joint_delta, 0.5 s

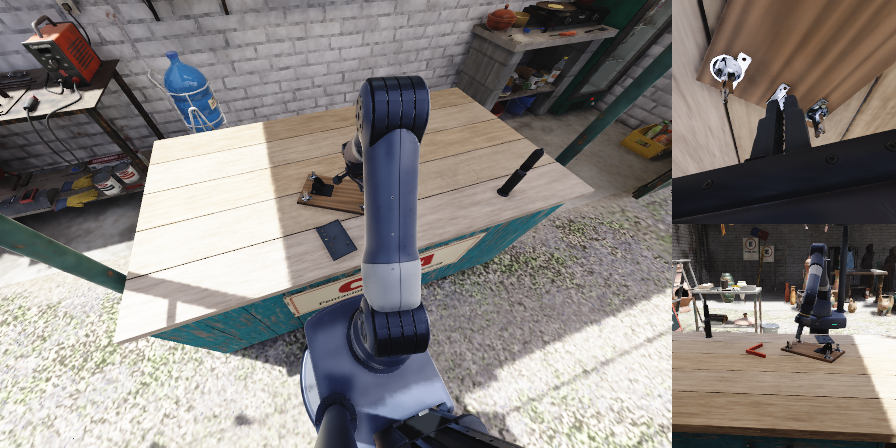R joints 12 46 85 -22 40 72, 552 -160 825, 11 -27 -96, 93 36 1, 5. Torso joints 455. Base. Camera 9 131 1469, 54 -18 -82, -31 -95 0

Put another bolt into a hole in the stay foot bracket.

R502515489502500499495 B500500500
